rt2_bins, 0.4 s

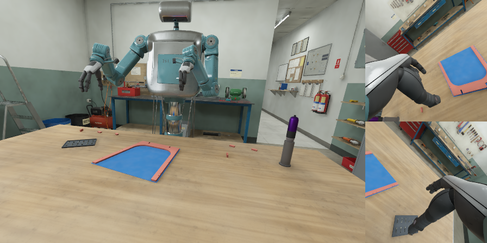R 483 -308 296, 0 0 -100, 100 0 0, 96, tips 15 -12 123, 21 106 124, 4 106 125. L 388 120 317, 5 -7 -100, -99 -9 -5, 46, tips 15 -4 124, 15 -86 122, 6 -44 74. Base. Camera 1230 280 353, -96 -17 -24, -18 98 4

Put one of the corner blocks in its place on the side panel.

0 128 128 128 128 128 128 0 128 128 128 128 128 128 128 128 128 109 175 85 94 110 168 185 128 120 118 129 134 123 128 128 128 128 128 128
